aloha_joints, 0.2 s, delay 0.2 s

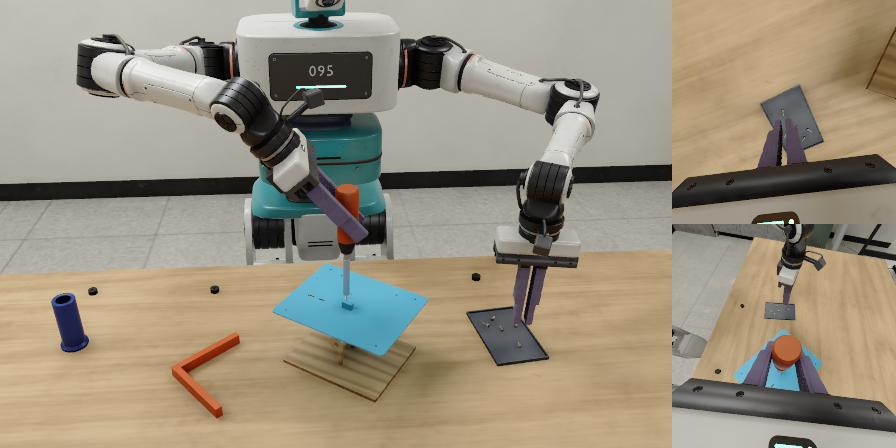R joints 107 26 -102 81 -47 58 134, 523 32 1022, 0 64 -76, 100 0 0, 37. L joints 81 52 -88 84 -95 84 21, 518 331 824, 0 0 -100, -19 -98 0, 8. Torso joints 320. Base. Camera 1356 -65 1503, -87 7 -50, 8 100 0
[1.416, 0.906, -1.535, 1.464, -1.656, 1.474, 0.373, 0.06, 1.863, 0.461, -1.775, 1.411, -0.823, 1.011, 2.345, 0.29, 0.320, 0.000, 0.000, 0.000]

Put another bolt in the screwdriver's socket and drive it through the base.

[1.361, 0.885, -1.548, 1.432, -1.682, 1.415, 0.402, 0.07, 1.856, 0.475, -1.781, 1.436, -0.831, 0.994, 2.347, 0.22, 0.320, 0.000, 0.000, 0.000]
